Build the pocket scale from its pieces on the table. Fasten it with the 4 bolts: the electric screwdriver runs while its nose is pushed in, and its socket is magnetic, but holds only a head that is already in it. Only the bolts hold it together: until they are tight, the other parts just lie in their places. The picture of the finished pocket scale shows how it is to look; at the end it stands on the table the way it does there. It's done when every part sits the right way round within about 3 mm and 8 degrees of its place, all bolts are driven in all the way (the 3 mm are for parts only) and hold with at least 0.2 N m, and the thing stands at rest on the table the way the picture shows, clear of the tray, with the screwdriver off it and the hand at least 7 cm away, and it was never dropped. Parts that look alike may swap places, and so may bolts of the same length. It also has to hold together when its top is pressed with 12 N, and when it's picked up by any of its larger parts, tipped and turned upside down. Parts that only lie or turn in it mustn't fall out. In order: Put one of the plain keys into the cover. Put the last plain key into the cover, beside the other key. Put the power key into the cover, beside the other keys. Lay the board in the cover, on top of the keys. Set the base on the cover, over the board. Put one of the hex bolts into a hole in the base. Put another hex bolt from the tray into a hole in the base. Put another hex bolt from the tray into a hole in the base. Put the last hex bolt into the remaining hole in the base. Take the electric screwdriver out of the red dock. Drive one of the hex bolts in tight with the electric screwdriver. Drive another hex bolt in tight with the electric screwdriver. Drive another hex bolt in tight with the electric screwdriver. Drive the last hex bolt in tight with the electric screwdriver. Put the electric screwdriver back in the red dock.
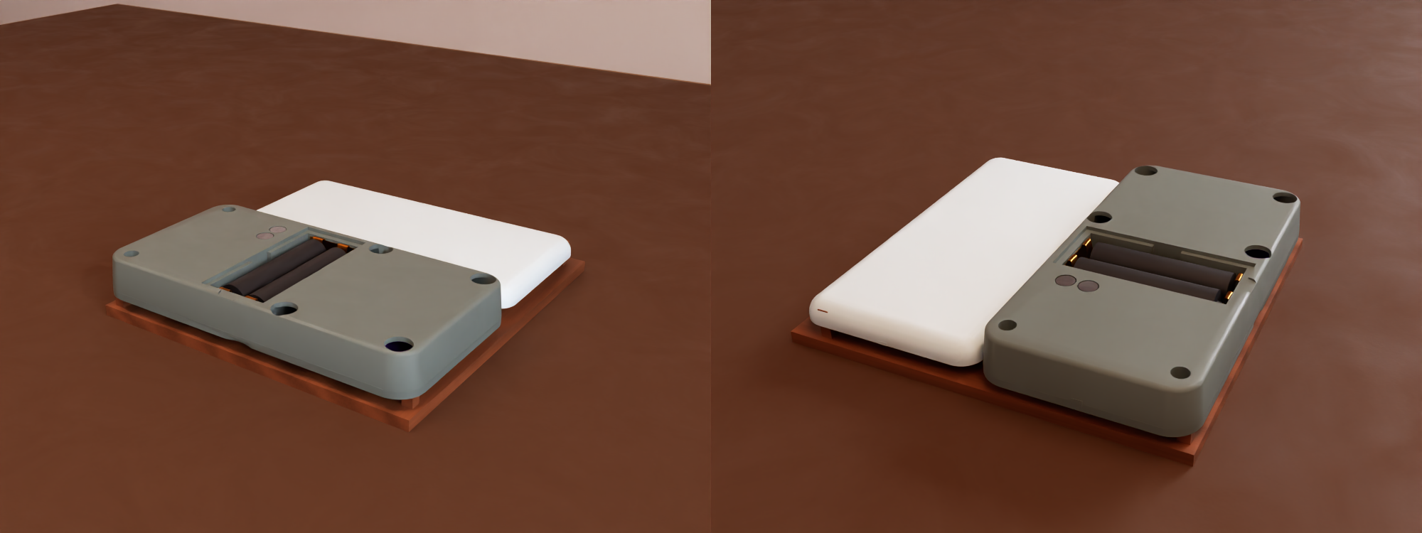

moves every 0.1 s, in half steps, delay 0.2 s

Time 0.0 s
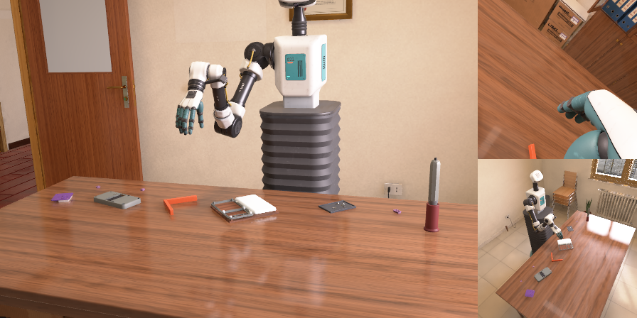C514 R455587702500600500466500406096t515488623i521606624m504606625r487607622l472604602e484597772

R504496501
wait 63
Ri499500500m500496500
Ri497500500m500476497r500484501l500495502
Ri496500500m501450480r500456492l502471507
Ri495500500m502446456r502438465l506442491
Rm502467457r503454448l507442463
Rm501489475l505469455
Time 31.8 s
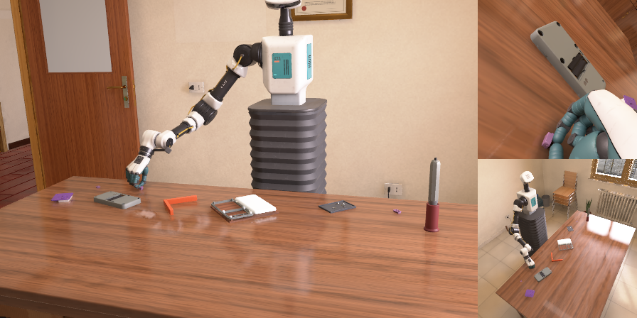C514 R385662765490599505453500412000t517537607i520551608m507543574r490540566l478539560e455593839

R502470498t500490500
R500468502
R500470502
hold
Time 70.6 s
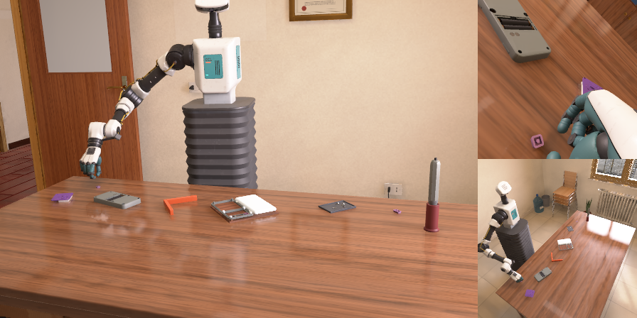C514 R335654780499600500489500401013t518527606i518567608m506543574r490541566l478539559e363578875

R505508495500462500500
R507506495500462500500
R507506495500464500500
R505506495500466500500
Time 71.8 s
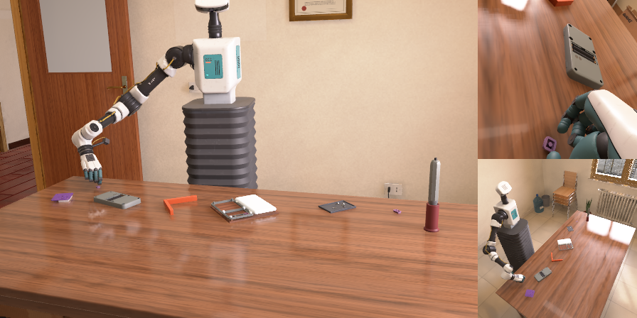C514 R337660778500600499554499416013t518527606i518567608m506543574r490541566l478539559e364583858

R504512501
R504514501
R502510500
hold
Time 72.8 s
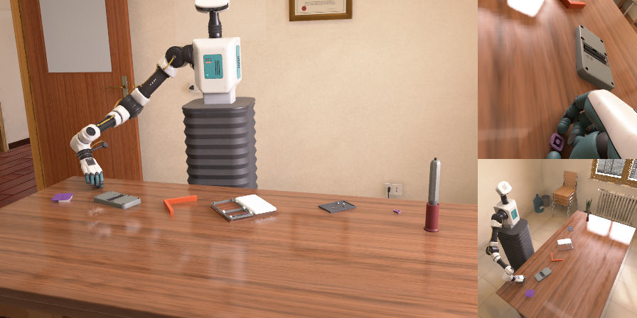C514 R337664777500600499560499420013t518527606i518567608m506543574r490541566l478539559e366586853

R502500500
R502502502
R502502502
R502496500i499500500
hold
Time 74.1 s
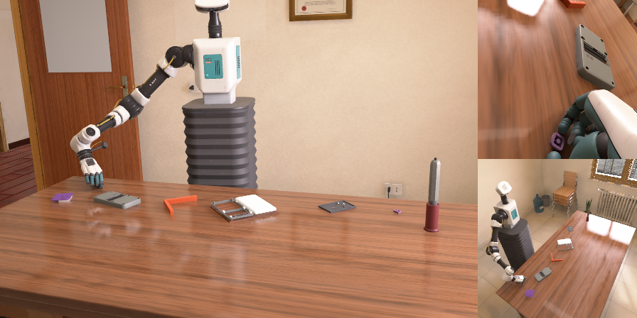C514 R337665778500600499560499420013t518527606i517567607m506543574r490541566l478539559e366586852

hold
Ri501495500
Rt500501500i500495500
Rt500502500i500495500
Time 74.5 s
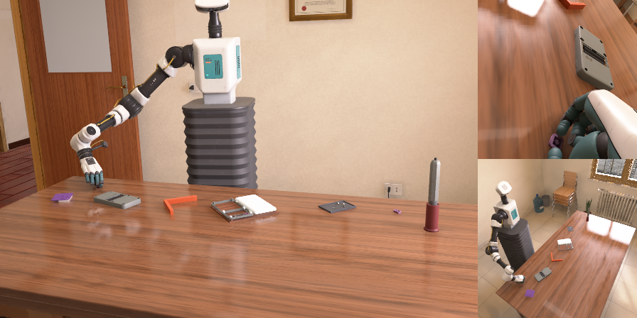C514 R337664778500600499560499420006t518532606i518562608m506543574r490541566l478539559e366585853

Rt500503500i500495500
Rt500500499i500499499r500500499
Rt500502498i500497498m500500497r500500497l501500498
hold
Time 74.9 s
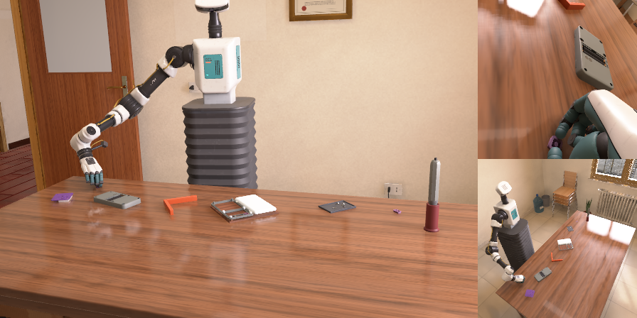C514 R337664778500600499560499420004t517532607i518559609m506543574r490541566l478539559e366585853

Rt501504498i501496498m501500497r500500497l501500497
Rm501500497r500500497
Rm500500497l500500498
Rm500500497r500500497l500501498
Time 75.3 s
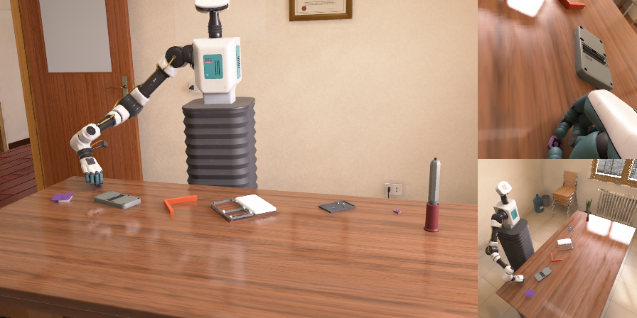C514 R337664778500600499560499420004t518532607i518559608m506543571r490541563l479539556e366585853

Rt500503498r499501498
Rm500501498l500501499
Rr500501499
hold
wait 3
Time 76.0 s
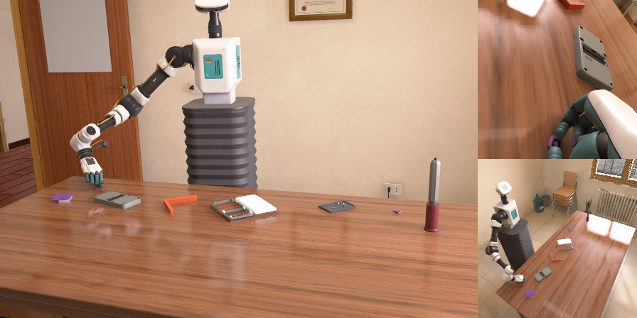C514 R337664778500600499560499420004t518532607i518559608m506544566r490542559l479541554e366585853

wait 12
R502490500
R502466500t499502499
R502440498m500500501
R508430485500506500500r500500501
R517438466500516498500i500496499l500500501
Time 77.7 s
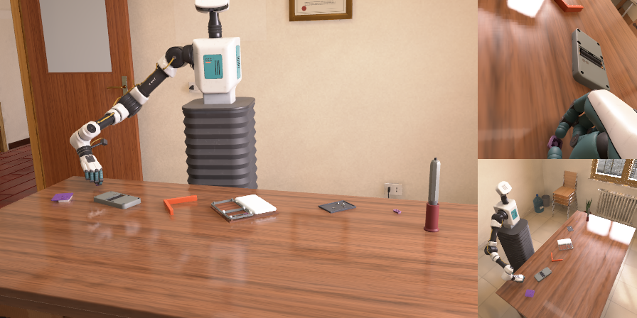C514 R337659778500600499560499420004t518532607i518559608m506544566r490542559l479541554e365584855

R524462443499526496500
R530486427499532496500m500500501
R533498420499536496500
R531498419499536496500
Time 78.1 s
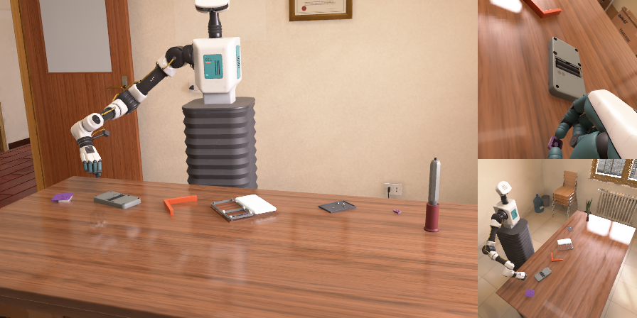C514 R339650771501600499551498414004t517532607i518559609m506544567r490542560l479541555e362581858

R529496421497536495500
R529494421496536497500r500499501
R529494421498536498500
R531496421498536498500
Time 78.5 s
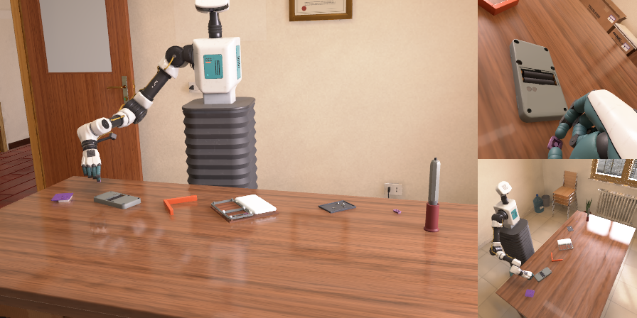C514 R347650752505600496524495403004t517532607i518559609m506544568r490542560l478541555e371591848

R531496423496536497500
R531496423496536499500m500500501
R530496425496536499500
R530496429496534499500
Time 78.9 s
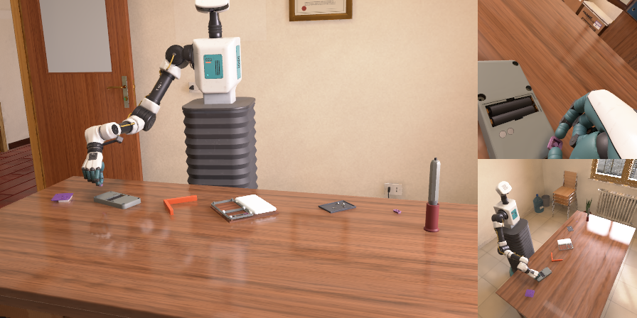C514 R353649735507600493497493400004t517532607i518559609m506544568r490541561l479541555e383598835

R527496437496530499500
R523496449496524499500
R518498460498520500500
R514498468498516500500
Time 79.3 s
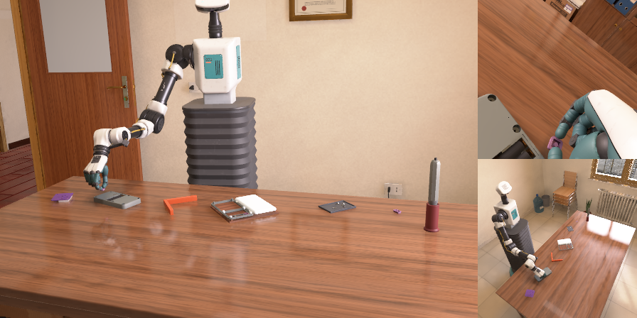C514 R358649720506599489474491404004t517532607i518559609m506544569r490541561l479541555e395599821

R508498483
R505498497
R502496502500500502500
hold
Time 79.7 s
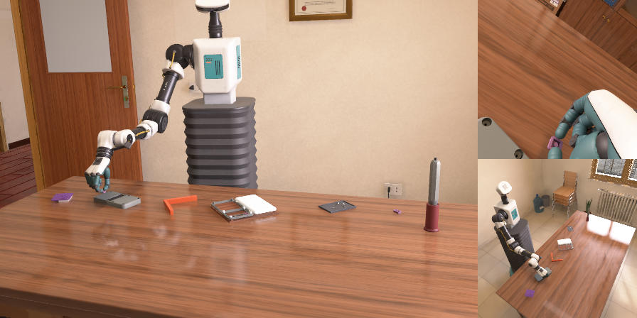C514 R360649714506599488466491407004t517532607i518559609m506544569r490541561l479541555e400598814

hold
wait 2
B500500503
B501500510
B502500521
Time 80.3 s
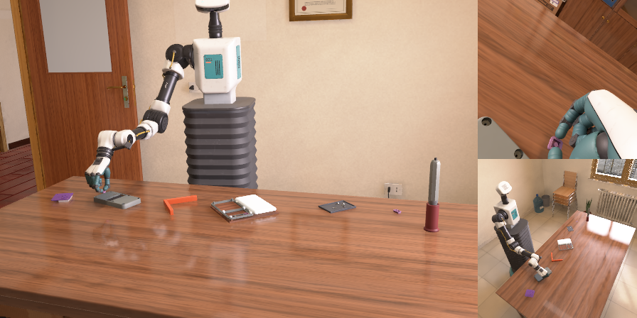C514 R361649714505599488466490407004t517532607i518559609m506544569r490541561l479541555e401598814

Ri501496498 B503500533
B503500544
Rt501501499 B504500554
B505500561
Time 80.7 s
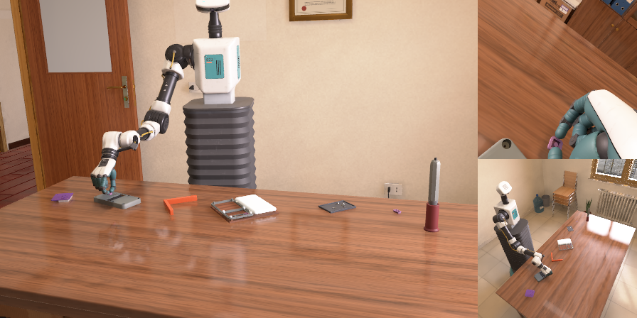C514 R371649705506599488473490404004t517532607i518559609m506544569r490541561l479541555e403598809

B506500569
B506500573
Rt499502499 B506500577
B506500579
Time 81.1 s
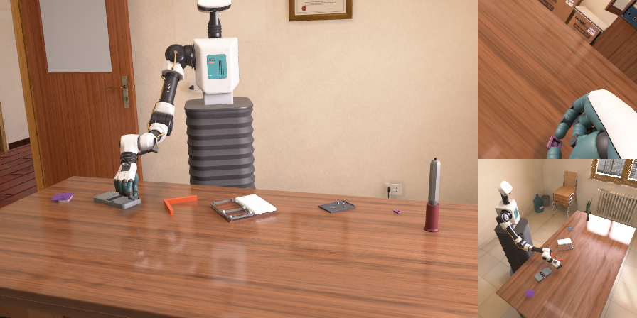C514 R399649686508599490492490401004t518532607i518559609m506544569r490541561l479541555e410598796

B507499579
B507499577
B506500573
B505500569
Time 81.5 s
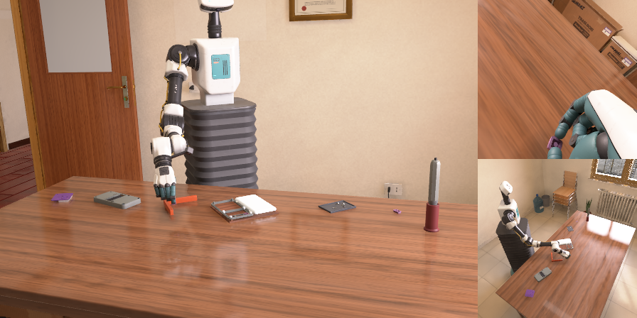C514 R439649671510599492515490402004t517532607i518559609m506544569r490541561l479541555e424598780

B505500560
B504500551
B503500542
B503500532
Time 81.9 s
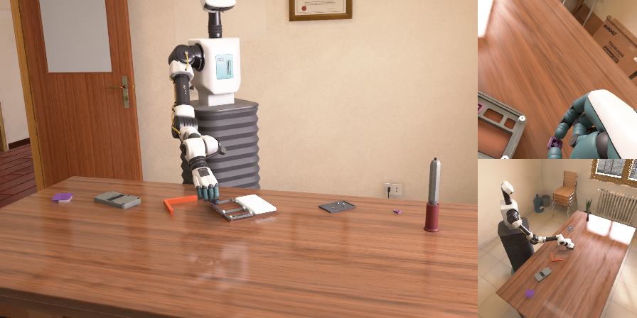C514 R474649666512599494534490406004t517532607i518559609m506544569r490541561l479541555e438598769

B502500520
B501500510
hold
hold
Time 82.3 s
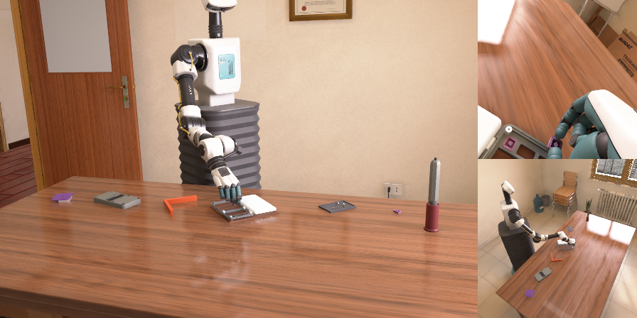C514 R489649665512599495542490410004t517532607i518559609m506544569r490541561l479541555e446598765

hold
hold
hold
hold
hold
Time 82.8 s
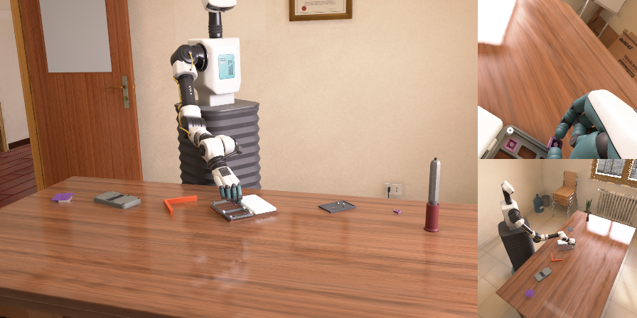C514 R489649665512599495542490410004t517532607i518559609m506544569r490541561l479541555e447598765

hold
hold
Ri500497498
hold
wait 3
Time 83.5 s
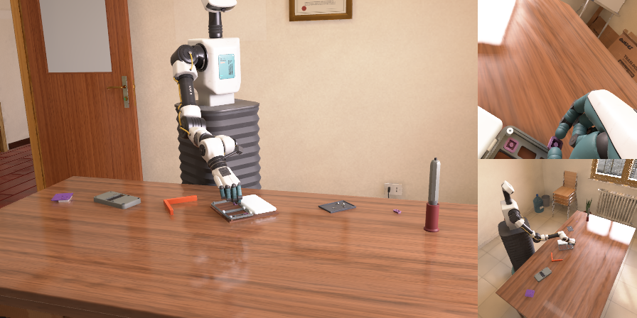C514 R489649665512599495542490410004t517532607i518559608m506544569r490541561l479541555e447598765

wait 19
R498502502500500498500
R490518503501502496500
R486530502501502494500
R488532502503502494500
R492522499
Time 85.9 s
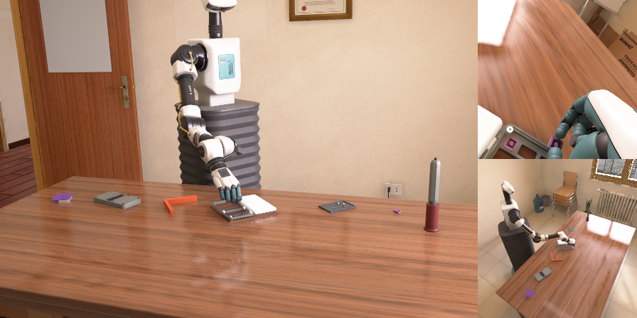C514 R489650665513599495542490410004t517532607i518559608m506544569r490541561l479541555e446598764

R496516499
R500514502
R501514504
R502510502
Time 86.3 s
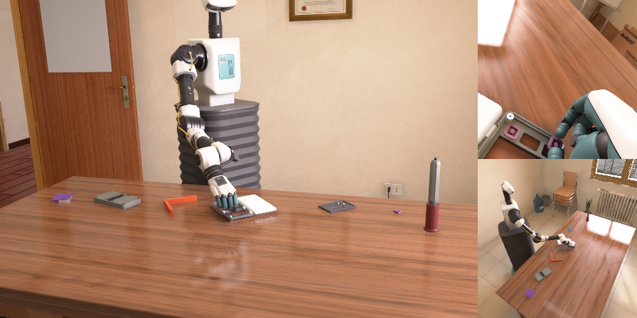C514 R486657665516599496540490409004t517532607i518559608m506544569r490541561l479541555e445598763

hold
hold
R499496504
hold
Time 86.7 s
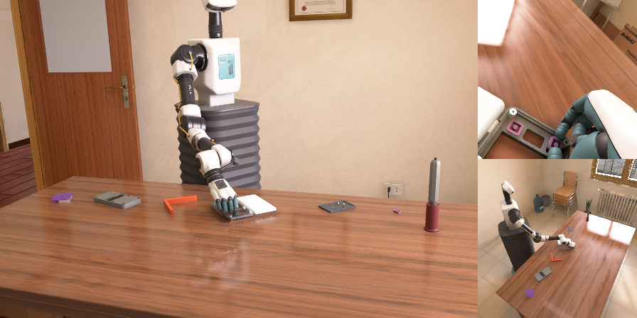C514 R486660665516599496540490409004t517532607i518559608m506544569r490541561l479541555e446597763

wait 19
R502498502
hold
R502498502
R500500502
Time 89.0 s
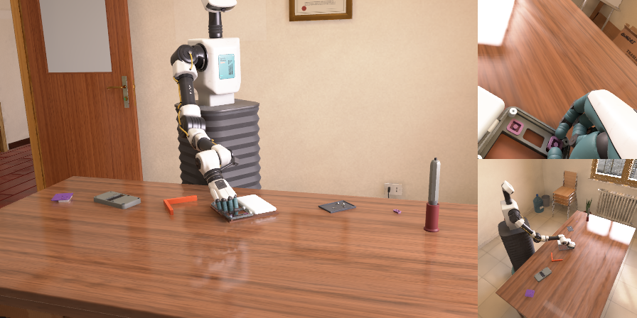C514 R486660665516599496540490409004t517532607i518559608m506544569r490541561l479541555e446597763

hold
R499500504
R502502502
Rt500502498
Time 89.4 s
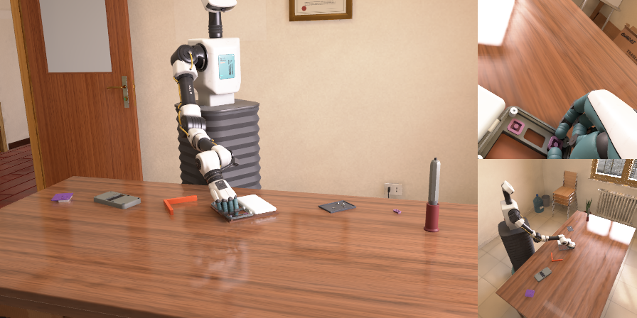C514 R486661665516599496540490409004t517532607i518559608m506544569r490541561l479541555e447597763

R500494502i500498500
hold
hold
hold
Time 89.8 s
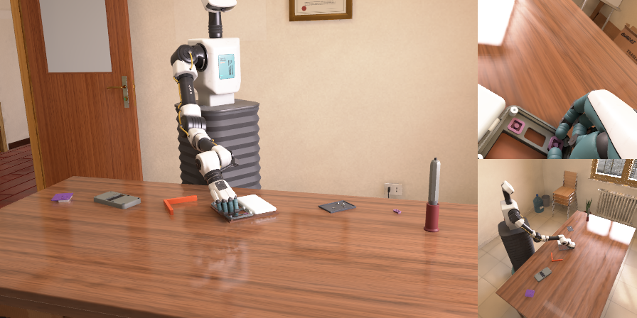C514 R486661665516599496540490409004t517532607i518558607m506544569r490541561l479541555e447597763

hold
hold
hold
hold
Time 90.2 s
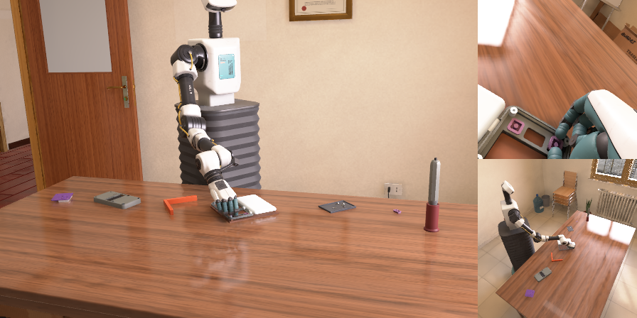C514 R486661665516599496540490409004t517532607i518559608m506544569r490541561l479541555e447597763

R499498504
R497498504
R497500504
R495500503
R497500504
Ri500498500
Rt500501500i500499500
Rt500499500i500501500
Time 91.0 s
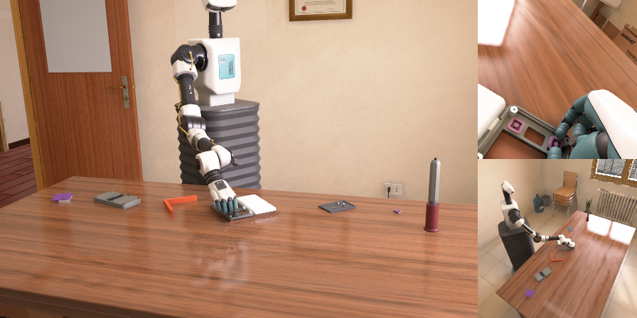C514 R486661665516599496540490409004t518532607i518559608m506544569r490541561l479541555e446597763

Rt500496501i500503500
Rt500496501i500504500
R502496502t500499500
Ri499503501
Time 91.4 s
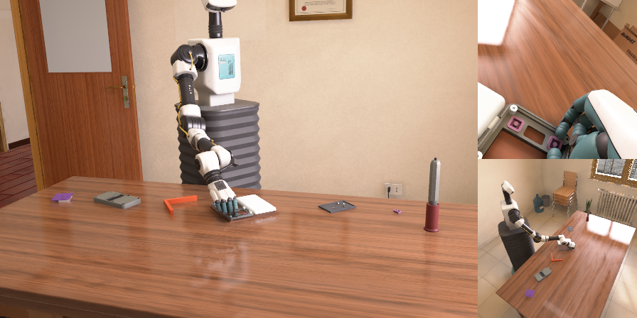C514 R486661665516599496540490409006t518531607i518559607m506544569r490541561l479541555e446597763

R502490502
R502482502
R500472502i500502501m500500501r500500501l500500501
R499464504t500500499i500501500m500500503r500500502l500499502
R499454504m500499504l500498503
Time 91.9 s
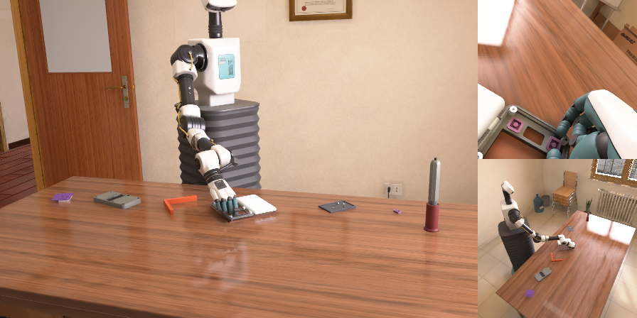C514 R486660665516599496540490409009t518530607i518563608m506544569r490541561l479541555e446597763

R500450502r500500502
R500464502m500500502r500500502l500500502
R502484502500500498500l501500502
Rm500500501r500500502
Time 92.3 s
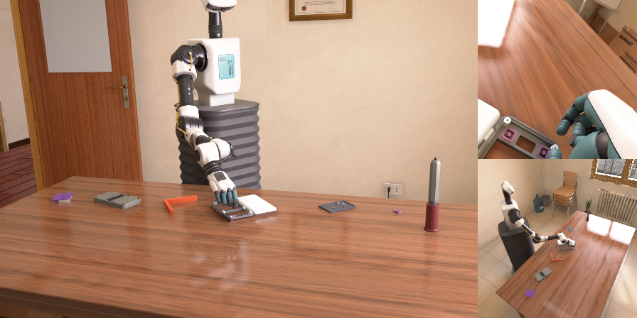C514 R486652665516599496540490409008t518530606i518564608m506543573r491541563l478539558e443598764

hold
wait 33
R500498502500500502500t500505500i501495500
R499506504501500508500
R501516504502500514500i501495500
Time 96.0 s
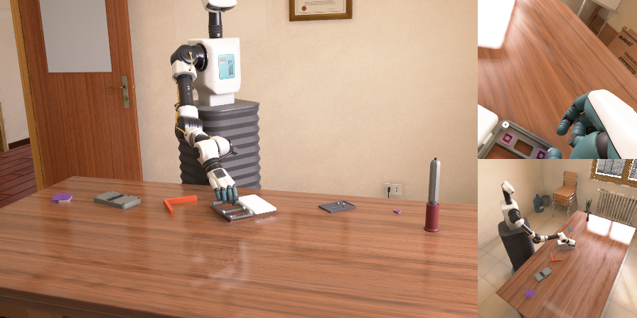C514 R486650665517598496540490409008t518530606i518564608m507543574r491541566l479539560e443598764

R501518504502500516500i500495500
R502516502502500514500i500495500
R501514504502500512500t499501500i500495500
R499510504501500510500t500502500i501495499
